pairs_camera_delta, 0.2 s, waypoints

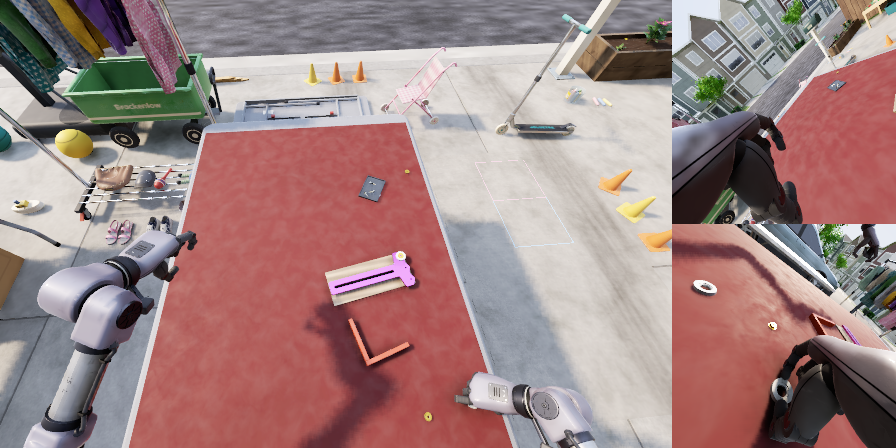R 358 465 734, -1 53 85, -97 -23 13, 16, tips 15 25 108, 23 66 110, 5 45 63, -12 43 56, -28 40 51. L -361 81 657, 0 29 96, -34 90 -27, 26, tips 15 -18 108, 23 -75 110, 5 -43 74, -11 -40 66, -27 -37 60. Base. Head 0 58. Camera 1627, 0 -53 -85

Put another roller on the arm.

R: position x=+0 y=-5 z=-7 rotation rx=-0.1 ry=+0.0 rz=+0.0 grip=-15 thumb thumb_x=+1 thumb_y=+4 thumb_z=-1 index index_x=+0 index_y=-4 index_z=-1 middle middle_x=+0 middle_y=+0 middle_z=+0 ring ring_x=+0 ring_y=+0 ring_z=+0 little little_x=+0 little_y=+0 little_z=+0 | L: position x=+0 y=-1 z=+0 rotation rx=-0.5 ry=-0.2 rz=-0.7 grip=+1 thumb thumb_x=+0 thumb_y=+0 thumb_z=+0 index index_x=+0 index_y=+0 index_z=+0 ring ring_x=+0 ring_y=+0 ring_z=+0 little little_x=+0 little_y=+0 little_z=+0 | base forward=+0 left=+0 turn_left=+0.0 | head pan=+0.2 tilt=+0.0
